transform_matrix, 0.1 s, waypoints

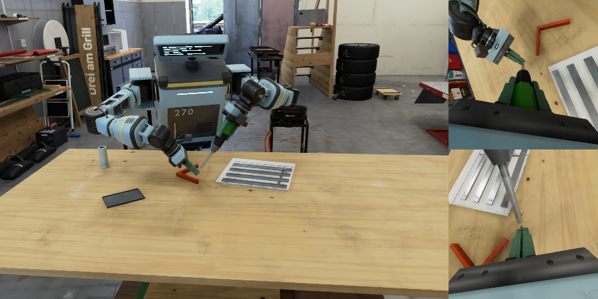R 548 -75 84, 6 64 -77, 100 -9 0, 2. L 558 40 231, -5 -57 -82, -34 78 -52, 33. Base. Camera 1881 -287 681, -91 23 -35, 25 97 -2
right matrix: 0.071 0.996 0.057 0.548 0.767 -0.091 0.635 -0.075 0.638 -0.002 -0.770 0.084; gripper: 0.002
left matrix: -0.939 -0.340 -0.054 0.558 -0.250 0.781 -0.572 0.040 0.237 -0.523 -0.819 0.231; gripper: 0.033
base: 0.000 0.000 0.000

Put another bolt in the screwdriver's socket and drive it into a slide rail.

right matrix: 0.071 0.996 0.056 0.548 0.767 -0.091 0.635 -0.076 0.637 -0.002 -0.771 0.084; gripper: 0.000
left matrix: -0.939 -0.341 -0.056 0.558 -0.252 0.787 -0.563 0.040 0.236 -0.514 -0.825 0.232; gripper: 0.000
